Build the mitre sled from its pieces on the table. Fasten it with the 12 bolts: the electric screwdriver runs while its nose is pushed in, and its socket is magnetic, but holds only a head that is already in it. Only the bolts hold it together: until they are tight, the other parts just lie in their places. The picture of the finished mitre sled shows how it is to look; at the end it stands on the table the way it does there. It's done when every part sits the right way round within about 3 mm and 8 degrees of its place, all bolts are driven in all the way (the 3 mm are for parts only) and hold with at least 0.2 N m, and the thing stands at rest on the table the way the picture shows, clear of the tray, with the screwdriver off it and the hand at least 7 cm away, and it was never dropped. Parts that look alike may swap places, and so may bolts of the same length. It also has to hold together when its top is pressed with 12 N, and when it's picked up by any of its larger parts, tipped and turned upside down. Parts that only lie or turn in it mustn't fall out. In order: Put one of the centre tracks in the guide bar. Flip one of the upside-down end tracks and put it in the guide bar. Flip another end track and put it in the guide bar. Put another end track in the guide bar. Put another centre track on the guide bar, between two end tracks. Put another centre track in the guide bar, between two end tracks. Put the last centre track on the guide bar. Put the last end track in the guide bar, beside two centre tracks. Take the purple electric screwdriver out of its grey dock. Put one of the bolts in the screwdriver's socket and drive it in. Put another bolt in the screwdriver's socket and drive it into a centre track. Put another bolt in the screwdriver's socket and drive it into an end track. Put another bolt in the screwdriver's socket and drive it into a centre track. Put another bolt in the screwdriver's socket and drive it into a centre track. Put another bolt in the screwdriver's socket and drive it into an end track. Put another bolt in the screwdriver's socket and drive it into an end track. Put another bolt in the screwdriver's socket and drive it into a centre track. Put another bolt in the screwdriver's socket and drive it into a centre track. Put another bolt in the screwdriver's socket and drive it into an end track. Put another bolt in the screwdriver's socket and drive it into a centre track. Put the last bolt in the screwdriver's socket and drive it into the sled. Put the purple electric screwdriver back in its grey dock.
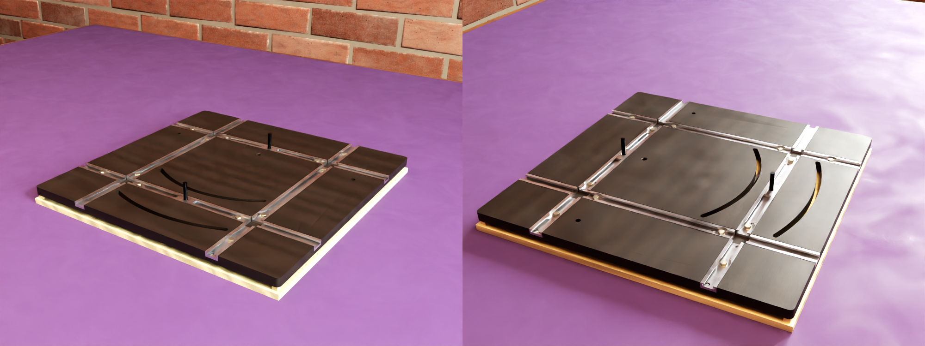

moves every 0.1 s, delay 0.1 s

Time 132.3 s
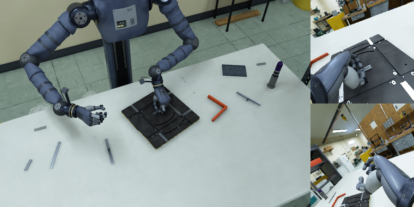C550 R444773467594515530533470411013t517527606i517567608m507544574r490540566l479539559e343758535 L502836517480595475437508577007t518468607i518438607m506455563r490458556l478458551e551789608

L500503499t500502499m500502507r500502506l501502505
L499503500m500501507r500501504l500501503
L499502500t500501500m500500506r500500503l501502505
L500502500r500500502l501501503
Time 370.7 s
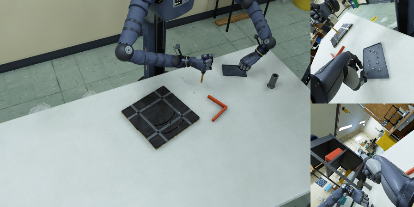C550 R578776564591488541539484409000t566595580i521538574m505533566r489531564l471543573e460752545 L635832597499600500597501524000t518464606i518442608m507456574r490460566l479461559e640761671

L496508505500516499500
L497510505501513500500
L497510504501510500500
L498509502500506500500
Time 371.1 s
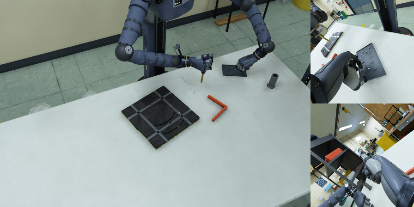C550 R578776564591488541539484409000t566595580i521538574m505533566r489531564l471543573e460752545 L634836598499600500600501505000t518464606i518442608m507456574r490460566l479461559e638762666

L499506501
L500503501
hold
hold
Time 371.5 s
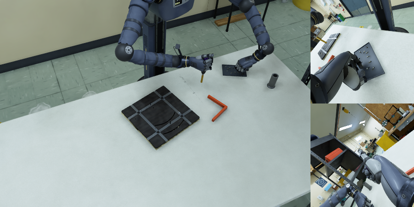C550 R578776564591488541539484409000t566595580i521538574m505533566r489531564l471543573e460752545 L634837599499600500600501503000t518464606i518442608m507456574r490460566l479461559e637763665

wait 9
L499500501
L499501503
L499503507
L498504510
L497505511
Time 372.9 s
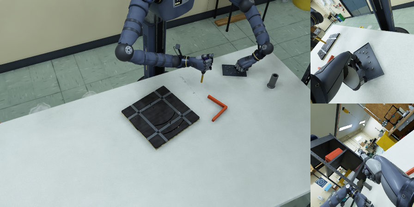C550 R578776564591488541539484409000t566595580i521538574m505533566r489531564l471543573e460752545 L633838601499600500600501503000t518464606i518442608m507456574r490460566l479461559e638763668

L497507507
L499507504
L500504501
L500502500
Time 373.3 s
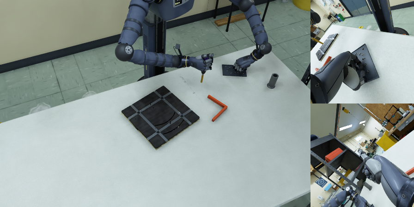C550 R578776564591488541539484409000t566595580i521538574m505533566r489531564l471543573e460752545 L632841603499600500600501503000t518464606i518442608m507456574r490460566l479461559e638764669

hold
Li500499501
hold
hold
Lt499496500i500504501
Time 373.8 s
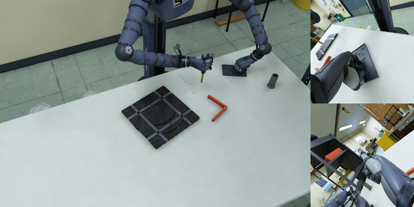C550 R578776564591488541539484409000t566595580i521538574m505533566r489531564l471543573e460752545 L632841603499600500600501503000t518464606i519442608m507456574r490460566l479461559e638764669

hold
Lt500496500i501505500
Lt500497500i500504500
Lt500497500i500503500
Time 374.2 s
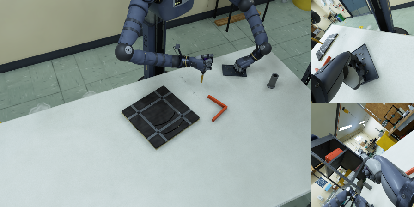C550 R578776564591488541539484409000t566595580i521538574m505533566r489531564l471543573e460752545 L632841603499600500600501503000t517460606i519447608m507456574r490460566l479461559e638764669

Lt500500499i500501499
Lt501498498i501503498m500500498r500500498l500500499
L501501500m500500497r500500497l500500497
L500495501m500500497
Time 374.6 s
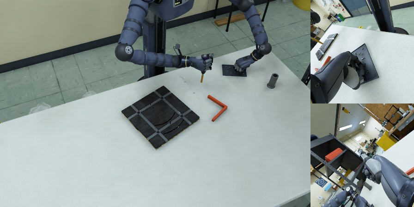C550 R578776564591488541539484409000t566595580i521538574m505533566r489531564l471543573e460752545 L632841603499600500600501503000t518460606i519447608m507456573r490460564l479461558e638764669

L500489501m500500497r500500497
L500490500t500498499m500500497r500500497l500499498
Lm500500497
Lm500500497r500499498l500499498
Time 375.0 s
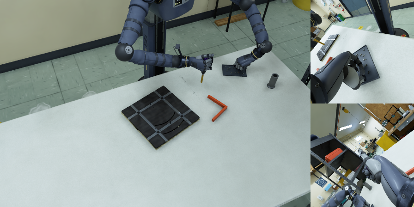C550 R578776564591488541539484409000t566595580i521538574m505533566r489531564l471543573e460752545 L632838603499600500600501503000t518460606i519447608m507456569r490460561l479460555e639763671

R500500500 Li500502499
hold
hold
Lm500500501
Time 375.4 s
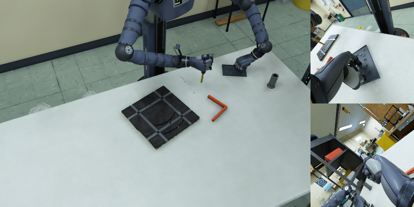C550 R578776564591488541539484409000t566595580i521538574m505533566r489531564l471543573e460752545 L632838603499600500600501503000t518460606i519447608m507456567r490459560l479460554e639763671

Lr500500501l500500501
hold
L499499500498501500500
L499497501496502501500
R503500501501500500500 L499494502491503502500
R508500501504500500500 L498493503487504504500
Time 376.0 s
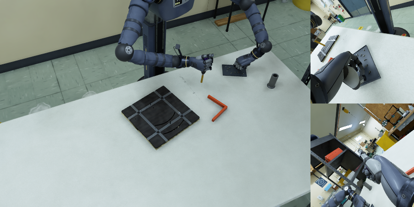C550 R578776564591488541539484409000t566595580i521538574m505533566r489531564l471543573e461753545 L632837603498600496600502501000t518460606i519447608m507456568r490459561l478460555e640763674

R517501501508500501500m500501496 L498493503485505504500
R526503500512499501500 L497494503484505504500
R534505500515499500500 L497495503483504504500
R539505501517499500500m500501495r500501496e536513500 L496496503483503504500
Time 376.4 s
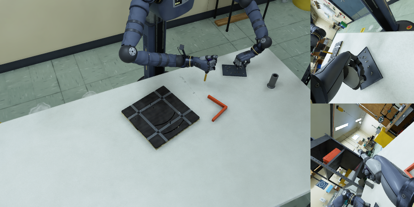C550 R587777564590482539540497408000t566595580i521538574m505533566r489531564l471543573e470757545 L631834603492596473600506493000t518460606i519447608m507456568r490459561l478460555e640764684

R542506505517499500500 L496497504483502503500
R544507509516499500500 L496498504483501503500
R545509513514499500500i500500496e544516509 L496499504483501503500t500499499
R546509515513499500500r500501496 L496500503483500502500
